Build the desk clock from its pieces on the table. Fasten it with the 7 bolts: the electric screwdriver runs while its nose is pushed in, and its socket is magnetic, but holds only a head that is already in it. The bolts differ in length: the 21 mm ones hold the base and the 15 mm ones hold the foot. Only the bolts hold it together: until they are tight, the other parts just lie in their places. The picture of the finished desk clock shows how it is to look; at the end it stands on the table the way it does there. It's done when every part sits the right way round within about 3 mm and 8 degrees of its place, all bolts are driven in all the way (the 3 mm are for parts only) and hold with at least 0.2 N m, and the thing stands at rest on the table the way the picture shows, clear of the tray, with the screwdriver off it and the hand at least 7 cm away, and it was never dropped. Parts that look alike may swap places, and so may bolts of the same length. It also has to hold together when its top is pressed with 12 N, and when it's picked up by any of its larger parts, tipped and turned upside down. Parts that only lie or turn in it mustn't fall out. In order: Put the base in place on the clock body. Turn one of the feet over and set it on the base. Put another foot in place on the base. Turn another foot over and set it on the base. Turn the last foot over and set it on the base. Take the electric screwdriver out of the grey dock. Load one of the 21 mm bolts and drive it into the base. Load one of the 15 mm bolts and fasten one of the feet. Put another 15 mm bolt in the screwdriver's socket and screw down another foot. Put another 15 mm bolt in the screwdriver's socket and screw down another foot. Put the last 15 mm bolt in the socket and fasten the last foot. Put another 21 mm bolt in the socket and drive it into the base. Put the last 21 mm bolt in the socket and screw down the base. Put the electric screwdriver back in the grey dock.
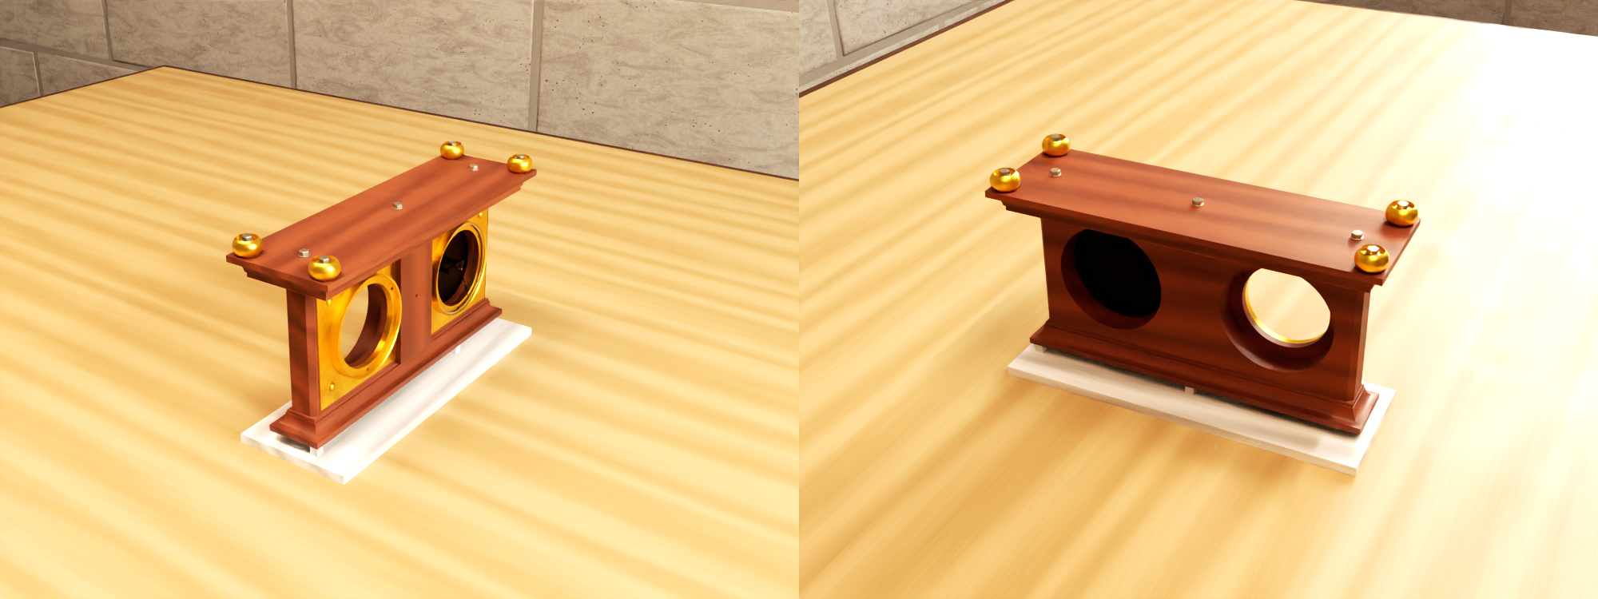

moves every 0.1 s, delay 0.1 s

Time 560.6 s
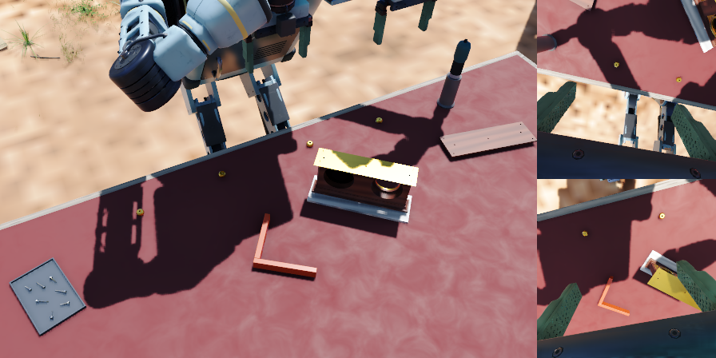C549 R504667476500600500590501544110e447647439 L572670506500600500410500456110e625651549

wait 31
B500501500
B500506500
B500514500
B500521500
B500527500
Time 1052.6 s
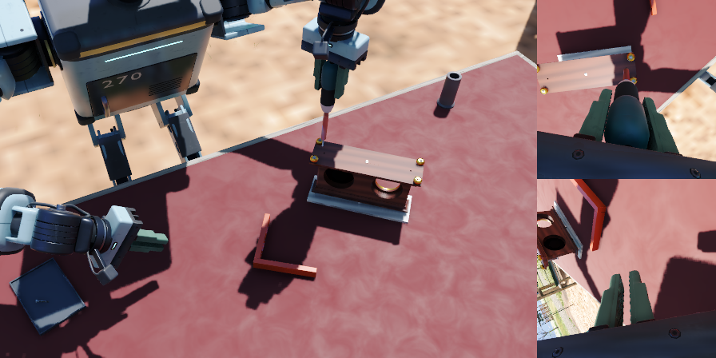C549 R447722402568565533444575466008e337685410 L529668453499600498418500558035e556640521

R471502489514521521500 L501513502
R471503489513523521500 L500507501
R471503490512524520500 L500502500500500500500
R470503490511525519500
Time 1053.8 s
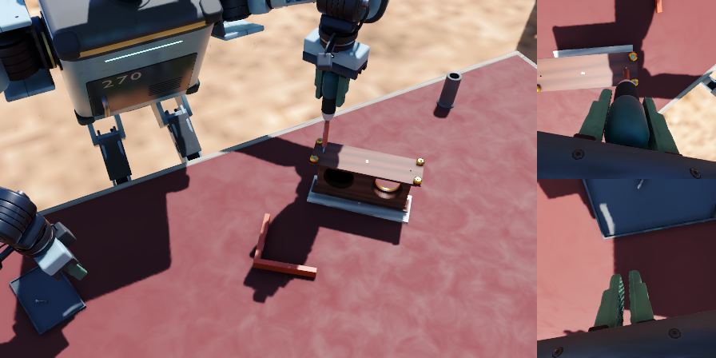C549 R408726388524596512439506579008e325668414 L530673454499600498417500555035e557643523

R472507491500531514500
R474508492499529513500e496495502
R477510492498526511500 Le499497501
R482512493497521509500
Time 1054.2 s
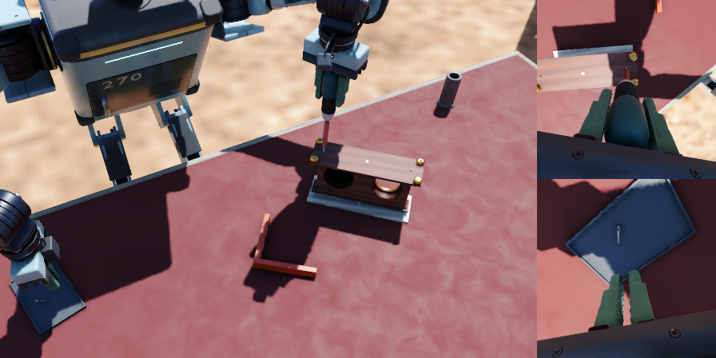C549 R396729384507600504479498598008e323666415 L530674454499600498417500555035e557644523

R487516495498515506500
R492517498499509504500
R497513499499504501500
R500508500
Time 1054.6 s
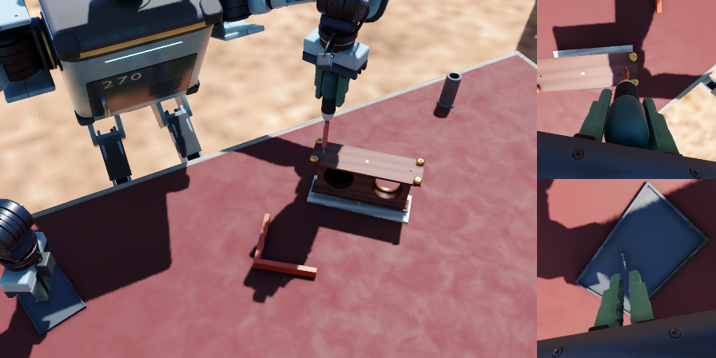C549 R391736382499600500499500600008e323667415 L530673454499600498417500555035e557643523

R500503501500500500500
hold
R500500500
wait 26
L500500501
L501502503
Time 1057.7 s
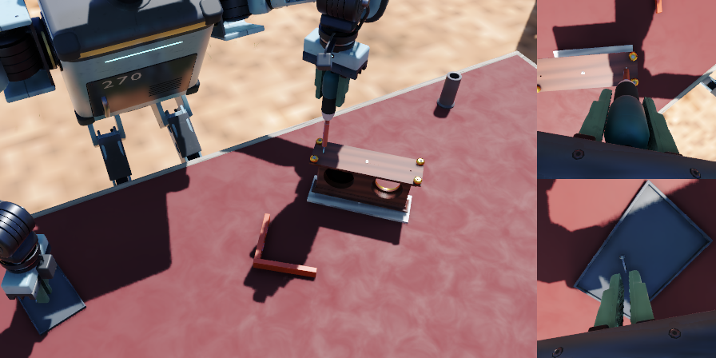C549 R391737382500600500500500600008e323668415 L530673454499600498417500555035e557643523

L501503503
L501504502
L501503502
L501501502
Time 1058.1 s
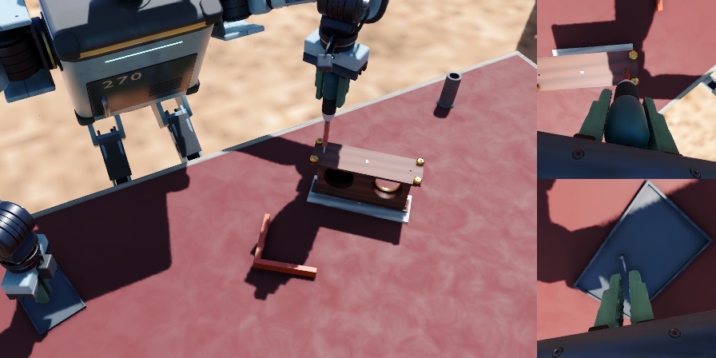C549 R391737382500600500500500600008e323668415 L530675455499600498417500555035e558644524

L500501502
L498501501
L498500499
L499500498
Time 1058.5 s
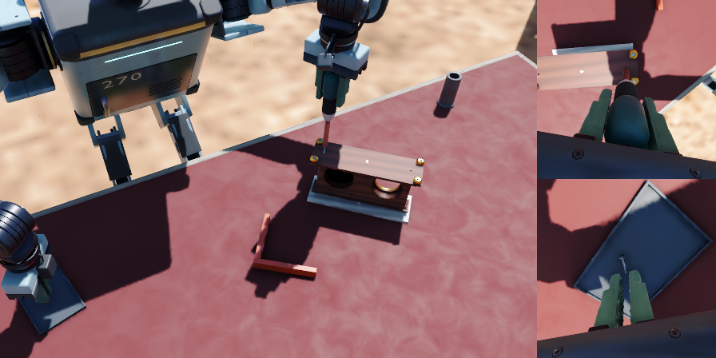C549 R391737382500600500500500600008e323668415 L530675456499600498417501555035e558644525

L500500498
L501499498
L502499499
L502500501
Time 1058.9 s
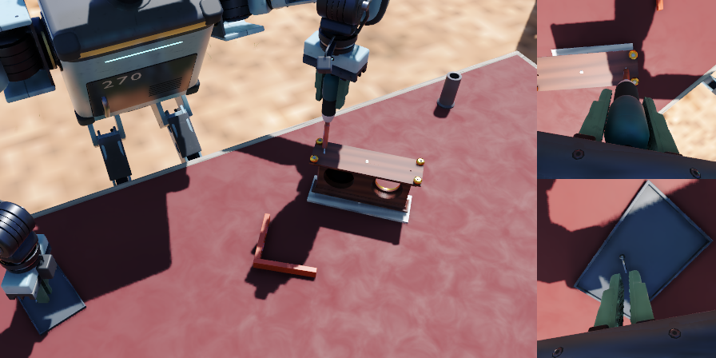C549 R391737382500600500500500600008e323668415 L530675455499600499417500556035e558644524

L501500502
L499500502
L498500502
L498500501
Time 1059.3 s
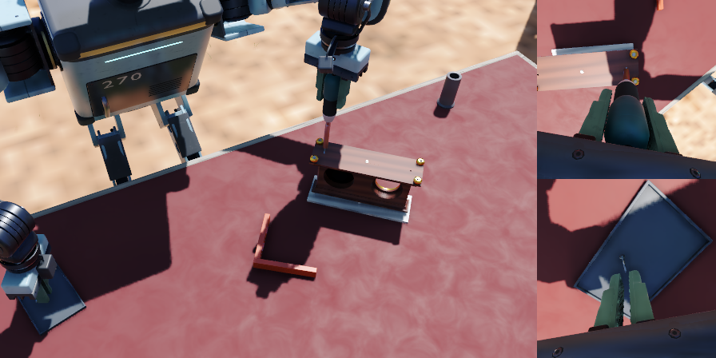C549 R391737382500600500500500600008e323668415 L531676456499600498417500555035e558644525

L498501499
L498501498
L500500498
L501500498
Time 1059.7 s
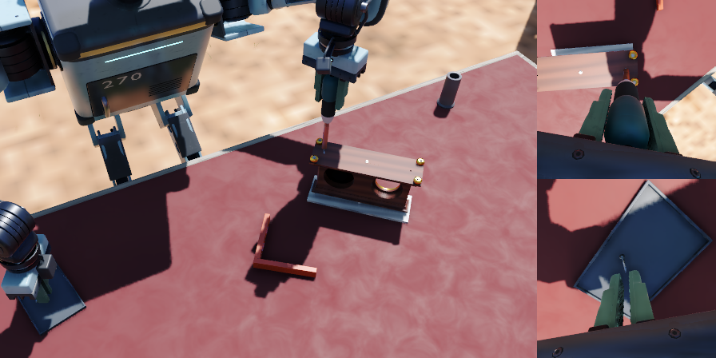C549 R391737382500600500500500600008e323668415 L530676455499600498417500555035e558645525

L501501500
hold
L500500501
hold
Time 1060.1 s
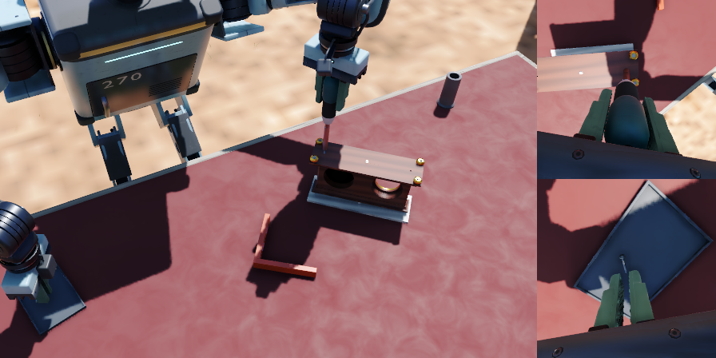C549 R391737382500600500500500600008e323668415 L530677455499600498417500555035e558645525

hold
hold
Le504550476
Re500501500
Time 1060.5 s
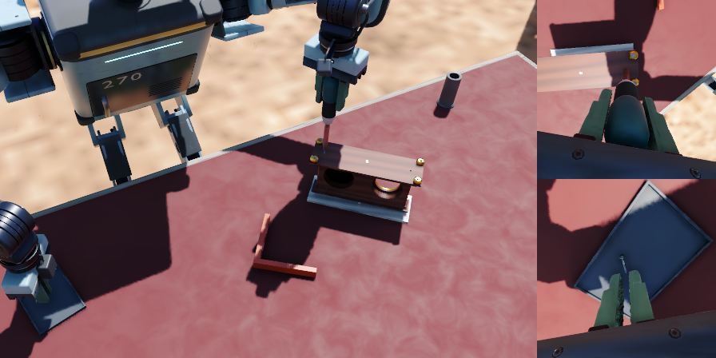C549 R391737382500600500500500600008e323668415 L530677455499600498417500556035e558645525

Le502531486
Re501496500
Le500503499
Re501496500
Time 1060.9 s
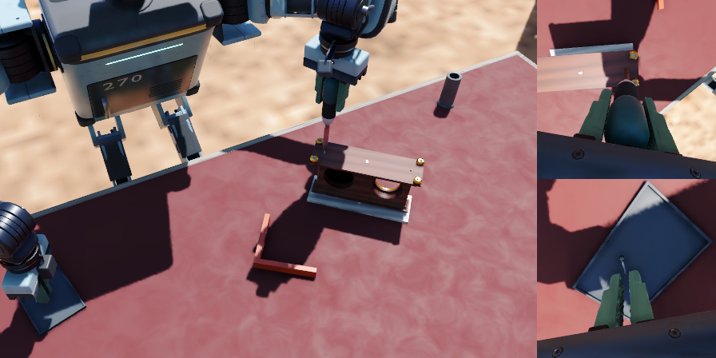C549 R391737382500600500500500600008e322669415 L530677455499600498417500555035e559657519

Le500503499
Re501497500
Le500503499
Re501497500
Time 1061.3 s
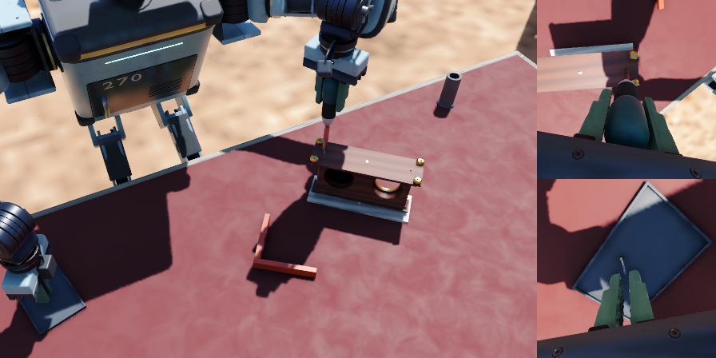C549 R391737382500600500500500600008e322669415 L530677455499600498417500555035e559657519

Le500504499
Re501496500
Le500503499
Re501496500
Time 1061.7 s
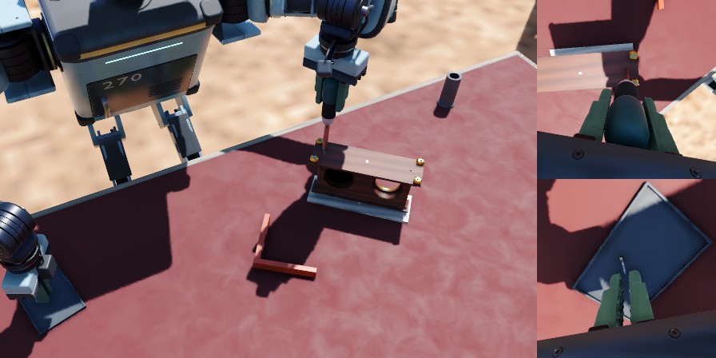C549 R391737382500600500500500600008e322669415 L530677455499600498417500555035e559657519

Le500504499
Re500497500
Le500503499
hold
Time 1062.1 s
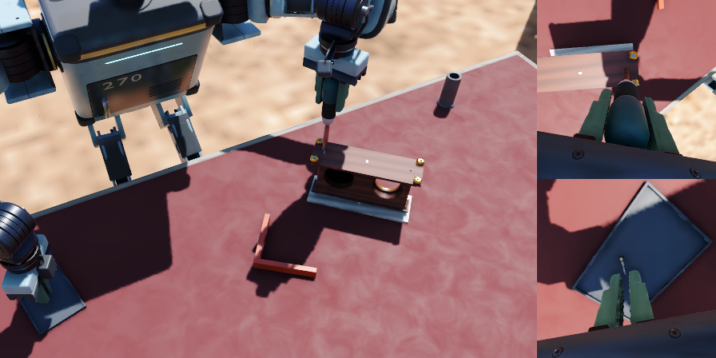C549 R391737382500600500500500600008e322669415 L530677455499600498417500555035e559657519

hold
hold
hold
hold
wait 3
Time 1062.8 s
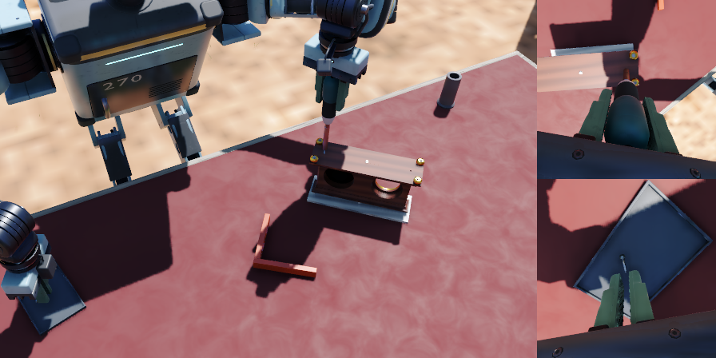C549 R391737382500600500500500600008e322669415 L530677455499600498417500555035e559657519

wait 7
L500501500
L500504500
L500505500
L499505500
L499506500
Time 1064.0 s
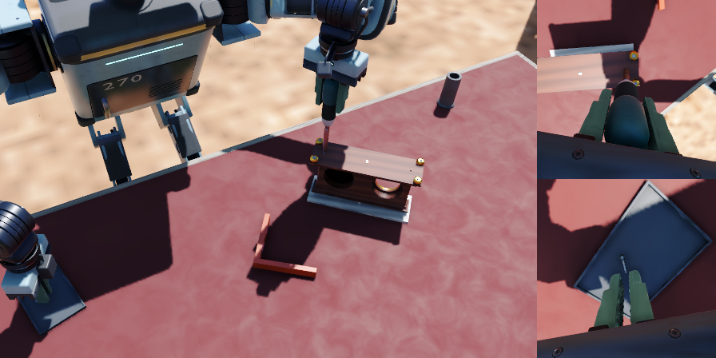C549 R391737382500600500500500600008e322669415 L531679455499600498417500555035e559658519

L500507500
hold
L500504500
hold
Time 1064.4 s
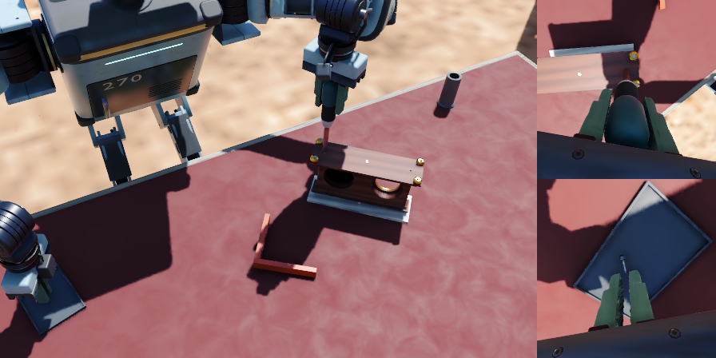C549 R391737382500600500500500600008e322669415 L530679455499600498417500555035e559659519

L500505500
hold
hold
hold
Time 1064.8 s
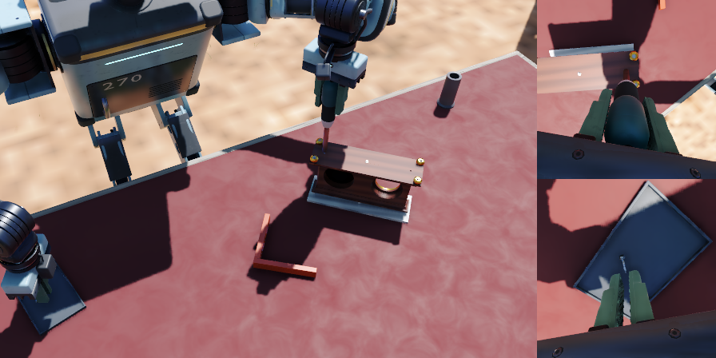C549 R391737382500600500500500600008e322669415 L530680455499600498417501555035e559659519

hold
Le500510497
Re500500500 L500505500
Le500505499
